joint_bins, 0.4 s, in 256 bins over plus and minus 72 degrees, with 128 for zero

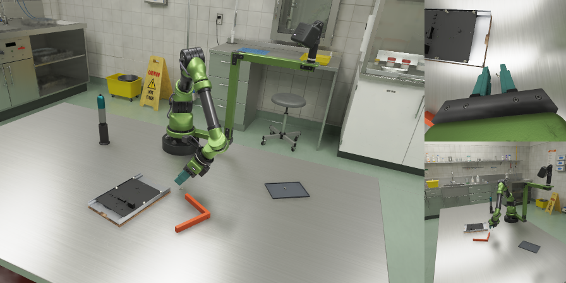R joints -34 35 13 108 -60 81 -48, 302 156 48, 5 -59 -80, -100 -8 0, 24. Camera 1200 601 703, -84 -31 -44, -38 92 7

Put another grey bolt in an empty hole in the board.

103 135 122 141 91 135 132 65
